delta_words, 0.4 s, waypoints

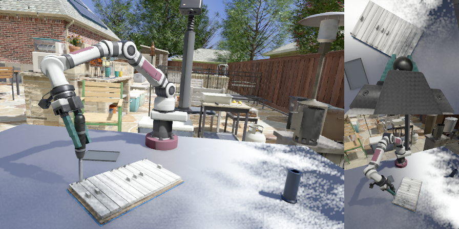R -257 239 621, 41 90 -15, -33 0 -94, 31. Camera 396, 2 21 98, 100 -7 0

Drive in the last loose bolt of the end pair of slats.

R up 10 tipaway 0 close 31
